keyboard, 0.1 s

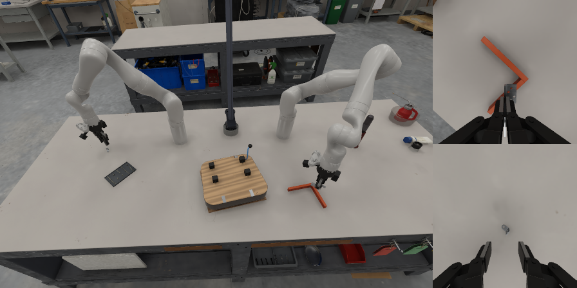R -723 845 909, 0 100 0, -83 0 56, 45. L 433 838 551, 0 100 0, 59 0 81, 1. Camera 929, -3 71 71, 100 5 0

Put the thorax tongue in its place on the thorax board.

L> a22 r3 s1 e3 x1
